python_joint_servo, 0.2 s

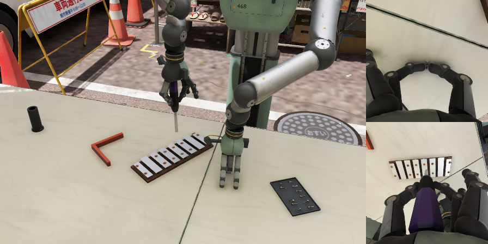R joints 115 34 -126 106 -64 14 11, 523 -205 217, 0 0 -100, -84 54 0, 21, tips 0 -21 144, 23 77 145, 0 18 145, -23 78 145. L joints 67 5 -89 55 -72 -17 149, 569 3 1, 1 -6 -100, -98 -21 0, 5, tips 0 12 129, 23 -103 129, 0 -11 130, -23 -102 129. Torso joints 770. Base. Camera 1496 111 808, -80 -24 -56, -29 96 1
right.servo_j([2.010, 0.599, -2.192, 1.846, -1.125, 0.249, 0.186])
right.gripper.move(0.021)
right.move_thumb(0.000, -0.021, 0.144)
right.move_index(0.023, 0.077, 0.145)
right.move_middle(0.000, 0.018, 0.145)
right.move_ring(-0.023, 0.078, 0.145)
left.servo_j([1.162, 0.086, -1.554, 0.967, -1.257, -0.291, 2.602])
left.gripper.move(0.005)
left.move_thumb(0.000, 0.012, 0.129)
left.move_index(0.023, -0.103, 0.129)
left.move_middle(0.000, -0.011, 0.130)
left.move_ring(-0.023, -0.102, 0.129)
torso.move(0.770)
base.move(0.000, 0.000, 0.000)

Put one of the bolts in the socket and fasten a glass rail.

right.servo_j([2.011, 0.598, -2.191, 1.845, -1.127, 0.251, 0.186])
right.gripper.move(0.006)
right.move_thumb(0.000, 0.003, 0.133)
right.move_middle(0.000, -0.017, 0.126)
left.servo_j([1.160, 0.085, -1.555, 0.961, -1.252, -0.290, 2.597])
left.gripper.move(0.004)
left.move_middle(0.000, -0.010, 0.130)
left.move_ring(-0.023, -0.102, 0.130)
